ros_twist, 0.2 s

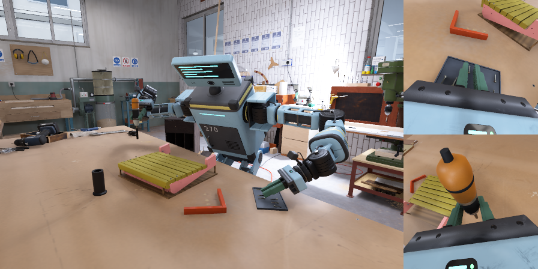R 516 -243 985, 75 35 -56, 42 -91 0, 35. L 532 460 790, 51 -70 -50, -81 -59 0, 13. Base. Camera 1240 719 1153, -78 -59 -22, -60 80 0

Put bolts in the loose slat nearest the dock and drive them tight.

right_twist: {linear: {x: 0.000, y: 0.000, z: 0.000}, angular: {x: 0.00, y: 0.00, z: 0.00}}
right_gripper: {position: 0.000}
left_twist: {linear: {x: 0.006, y: 0.001, z: -0.022}, angular: {x: 0.00, y: 0.00, z: 0.00}}
left_gripper: {position: 0.013}
cmd_vel: {linear: {x: 0.000, y: 0.000}, angular: {z: 0.00}}
